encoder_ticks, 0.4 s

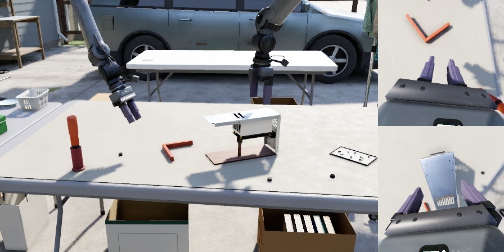R joints 67 25 -112 80 -55 -15 0, 435 -156 230, -1 1 -100, -58 -82 0, 94. L joints 38 59 -124 97 7 -4 -154, 163 253 145, 8 -50 -86, -99 -16 0, 33. Torso joints 731. Base. Camera -823 -770 642, 74 57 -36, 60 -80 -2
2811,2337,772,2963,1424,1880,2044,94,2475,2718,634,3149,2129,1999,295,33,731,0,0,2048

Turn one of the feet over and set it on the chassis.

2812,2339,773,2967,1422,1879,2046,94,2444,2581,599,3087,2026,1712,312,28,729,0,0,2048
